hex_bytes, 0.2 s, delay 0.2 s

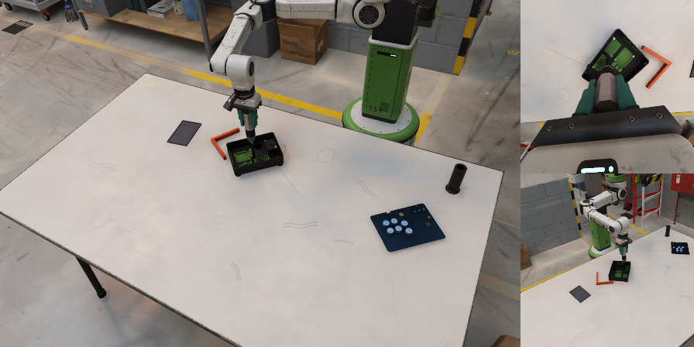R -124 915 1114, 0 100 0, -91 0 42, 33. Base. Camera 1897, -7 73 68, 100 9 0

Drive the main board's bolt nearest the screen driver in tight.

800800800800800800FFF800800800
